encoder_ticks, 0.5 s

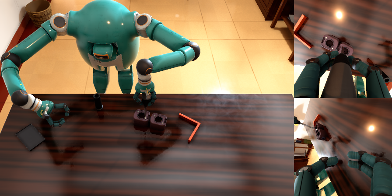R joints 75 63 -45 84 -64 72 -96, 551 -150 910, -4 70 -71, 57 -57 -59, 20, tips 0 -19 130, 12 18 131, -12 18 131. L joints 90 71 -50 106 -87 102 -24, 488 244 970, 2 1 -100, 18 -98 -1, 23, tips 0 19 145, 12 -19 147, -12 -23 147. Torso joints 426. Base. Camera 1255 255 1935, -64 0 -77, -1 100 1
2896,2760,1531,3005,1323,2872,959,20,0,-19,130,12,18,131,-12,18,131,3069,2852,1481,3255,1055,3213,1778,23,0,19,145,12,-19,147,-12,-23,147,426,0,0,2048

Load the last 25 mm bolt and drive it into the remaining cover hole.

2895,2760,1531,3006,1323,2872,959,20,0,-19,130,12,18,130,-12,18,130,3058,2852,1478,3261,1048,3204,1778,8,0,2,137,12,-5,142,-12,-6,141,426,0,0,2048
